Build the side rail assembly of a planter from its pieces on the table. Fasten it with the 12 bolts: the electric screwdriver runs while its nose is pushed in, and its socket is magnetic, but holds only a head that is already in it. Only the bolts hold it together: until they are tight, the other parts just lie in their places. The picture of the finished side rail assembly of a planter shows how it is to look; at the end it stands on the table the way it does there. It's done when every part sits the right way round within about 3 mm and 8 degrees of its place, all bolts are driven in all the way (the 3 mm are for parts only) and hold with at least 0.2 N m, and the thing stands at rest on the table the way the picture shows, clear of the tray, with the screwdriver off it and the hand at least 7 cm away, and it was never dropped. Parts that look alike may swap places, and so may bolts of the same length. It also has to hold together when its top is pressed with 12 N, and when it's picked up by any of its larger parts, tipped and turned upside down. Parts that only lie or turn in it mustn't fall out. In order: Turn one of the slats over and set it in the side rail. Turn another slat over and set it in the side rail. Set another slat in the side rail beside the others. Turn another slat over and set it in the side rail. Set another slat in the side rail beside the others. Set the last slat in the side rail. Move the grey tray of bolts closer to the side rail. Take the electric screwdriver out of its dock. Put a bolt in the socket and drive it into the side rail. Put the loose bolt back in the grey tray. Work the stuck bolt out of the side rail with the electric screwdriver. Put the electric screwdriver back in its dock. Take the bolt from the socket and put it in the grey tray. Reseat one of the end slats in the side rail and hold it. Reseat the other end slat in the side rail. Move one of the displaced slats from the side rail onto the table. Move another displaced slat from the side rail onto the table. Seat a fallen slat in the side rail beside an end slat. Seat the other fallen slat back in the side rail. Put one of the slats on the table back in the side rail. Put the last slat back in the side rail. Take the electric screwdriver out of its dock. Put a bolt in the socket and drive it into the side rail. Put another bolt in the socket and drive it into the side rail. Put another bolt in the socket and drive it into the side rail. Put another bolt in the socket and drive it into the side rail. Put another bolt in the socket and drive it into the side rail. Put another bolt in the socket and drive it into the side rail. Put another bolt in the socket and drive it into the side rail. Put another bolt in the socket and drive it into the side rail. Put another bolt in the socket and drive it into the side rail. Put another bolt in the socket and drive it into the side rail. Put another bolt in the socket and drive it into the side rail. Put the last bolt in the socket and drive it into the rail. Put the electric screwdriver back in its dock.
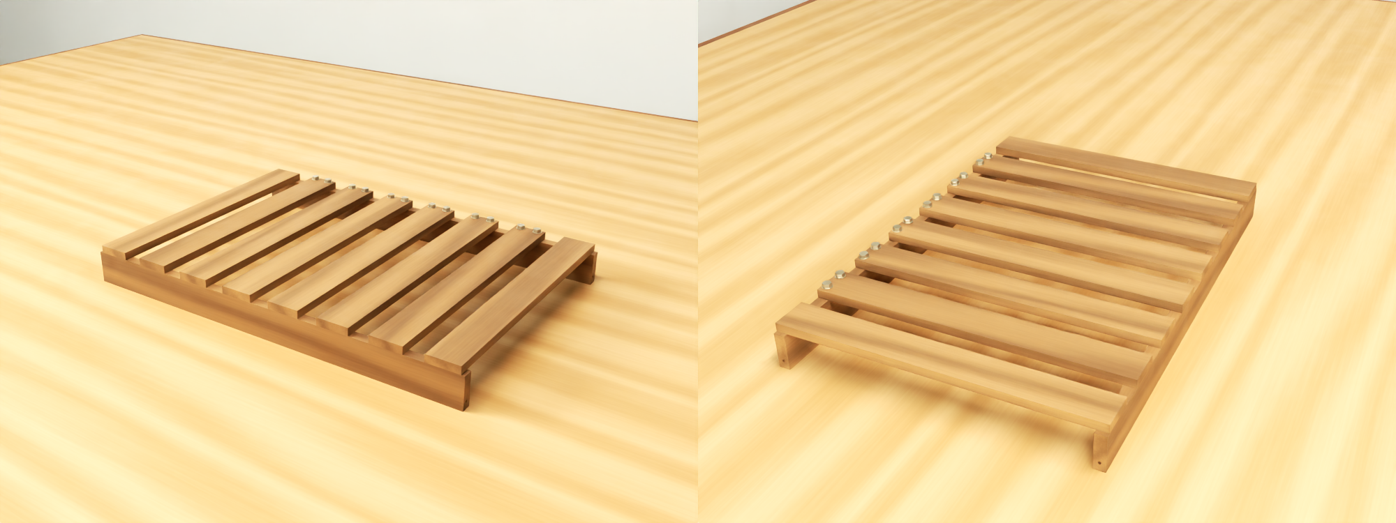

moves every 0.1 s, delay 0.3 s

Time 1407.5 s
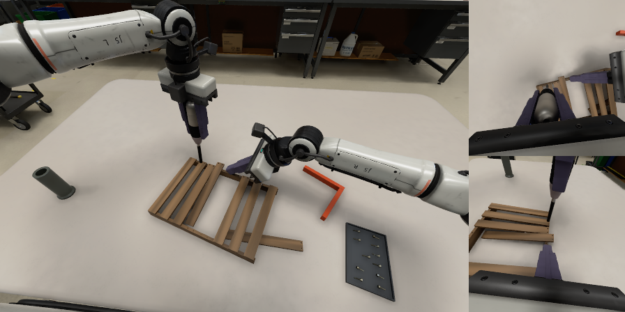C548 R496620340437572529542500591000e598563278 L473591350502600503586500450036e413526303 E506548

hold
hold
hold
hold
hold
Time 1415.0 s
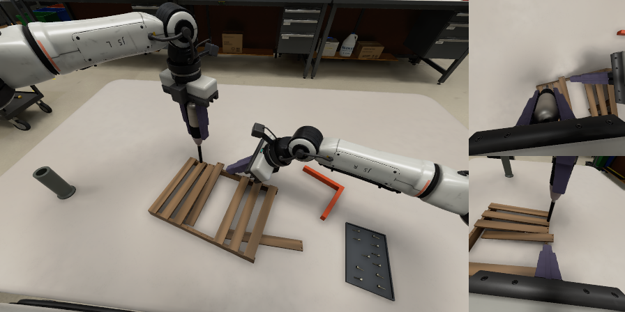C548 R496620341437571530542500591000e598563278 L473592351501600503586501450036e414526304 E506548

hold
hold
hold
hold
hold
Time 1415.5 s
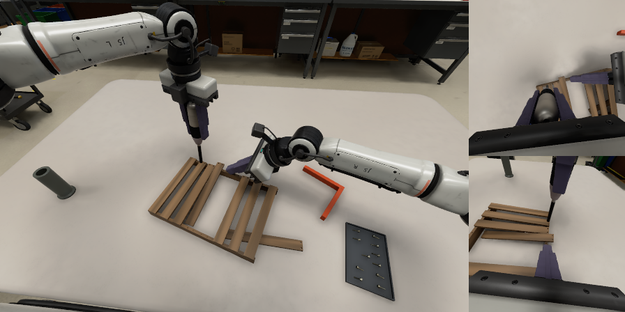C548 R496620341437571530542500591000e598563278 L473592351501600503586500450036e414526304 E506548

L500518500
L500516500
L500513500
L500511500
L500508500
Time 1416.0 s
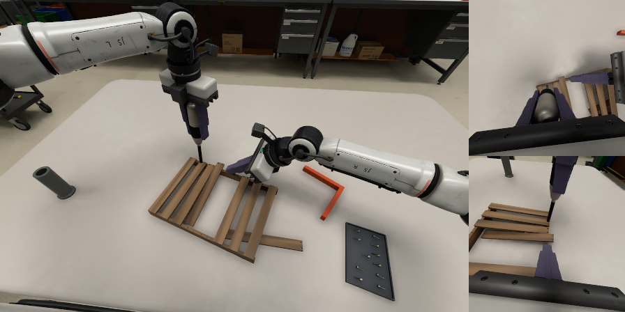C548 R496620341437571530542500591000e598563278 L473592351501600503586500450036e413526303 E506548

L500506500
L500504499
L500503499
hold
hold
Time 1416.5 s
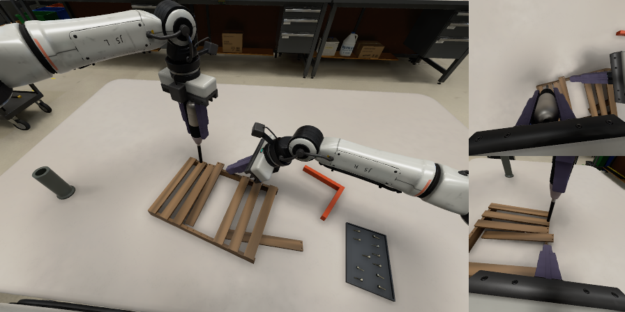C548 R496620340437572529542500591000e598563278 L473591350502600503586500450036e413526303 E506548

hold
hold
hold
hold
hold
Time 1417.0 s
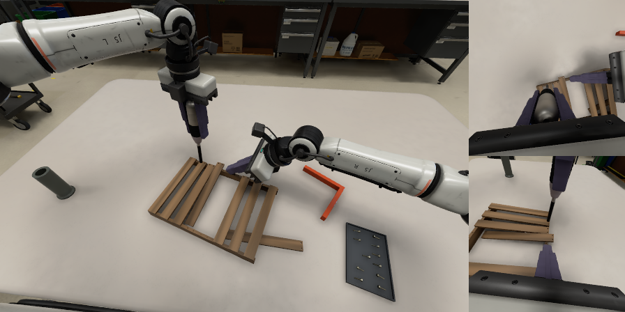C548 R496620340437572529542500591000e598563278 L473591350502600503586500450036e413525303 E506548

hold
hold
hold
hold
hold
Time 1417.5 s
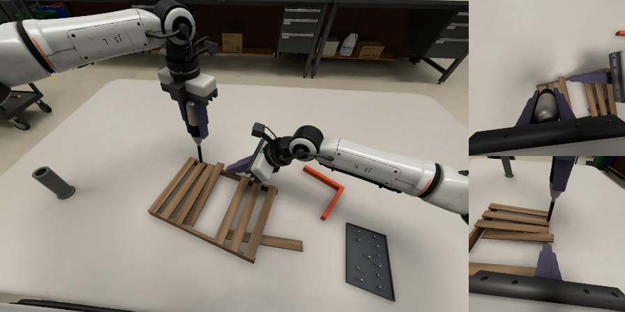C548 R496620340437572529542500591000e598563278 L473591350502600503586500450036e413525303 E506548

hold
hold
hold
hold
hold
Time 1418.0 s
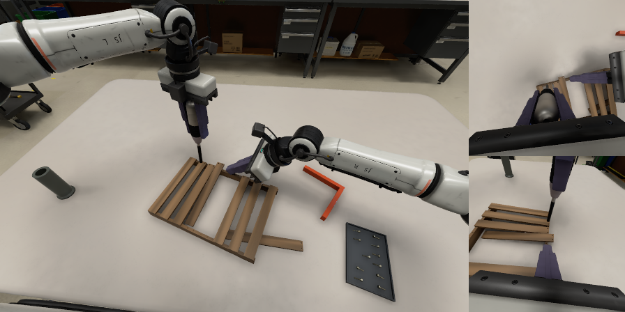C548 R496620340437572529542500591000e598563278 L473591350502600503586500450036e413525303 E506548

hold
hold
hold
hold
hold
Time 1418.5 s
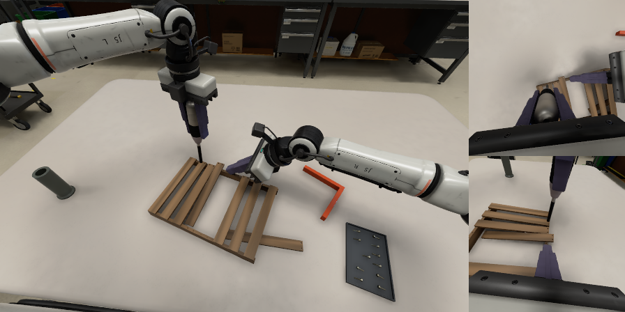C548 R496620340437572529542500591000e598563278 L473591350502600503586500450036e413525303 E506548

hold
hold
hold
hold
hold
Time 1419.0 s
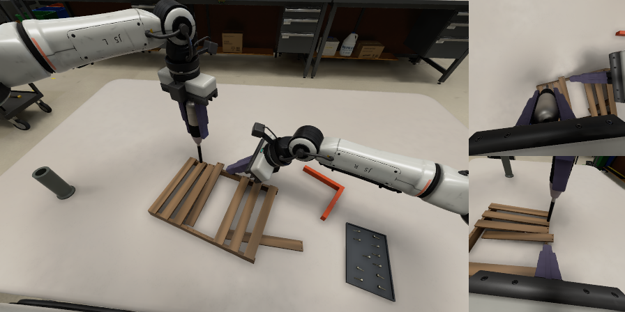C548 R496620340437572529542500591000e598563278 L473591350502600503586500450036e413525303 E506548

hold
hold
hold
hold
hold
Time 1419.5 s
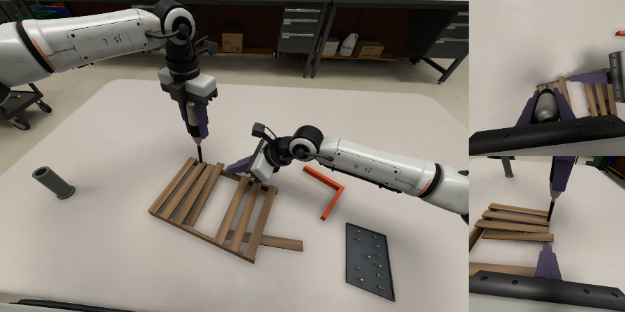C548 R496620340437572529542500591000e598563278 L473591350502600503586500450036e413525303 E506548

hold
hold
hold
hold
hold
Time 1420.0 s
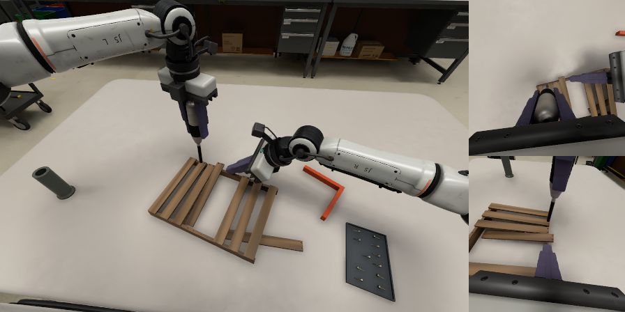C548 R496620340437572529542500591000e598563278 L473591350502600503586500450036e413525303 E506548

hold
hold
hold
hold
hold
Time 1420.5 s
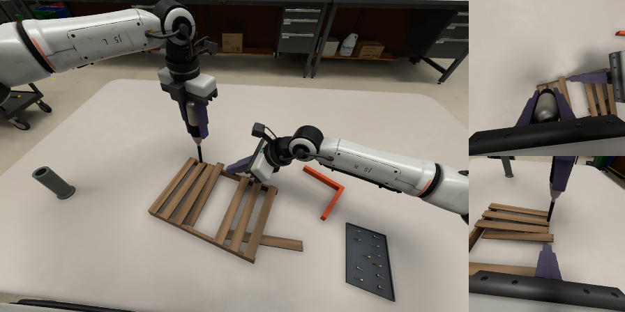C548 R496620340437572529542500591000e598563278 L473591350502600503586500450036e413525303 E506548

hold
hold
hold
hold
hold
